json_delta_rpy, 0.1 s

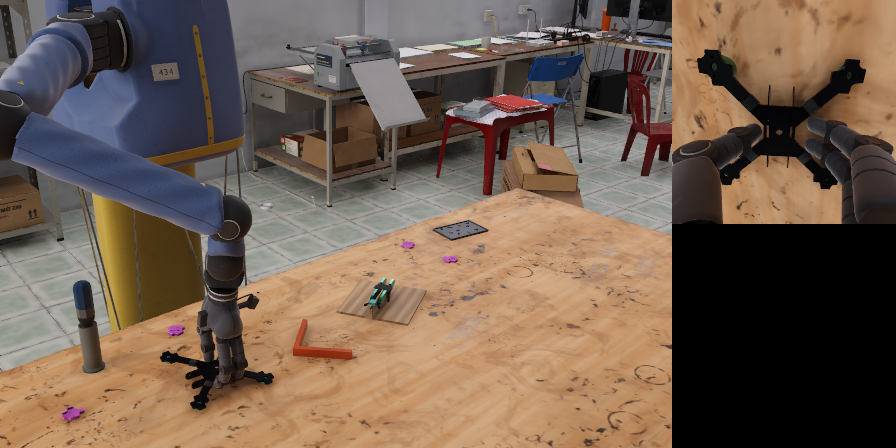R 676 -266 34, -18 -2 -98, 98 -10 -18, 58, tips 0 -41 177, 15 39 178, -15 40 178. Base. Camera 1829 -928 893, -70 60 -38, 65 76 0

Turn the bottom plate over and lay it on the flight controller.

{"arm": {"position": {"x": -0.2, "y": -0.1, "z": -0.4}}}
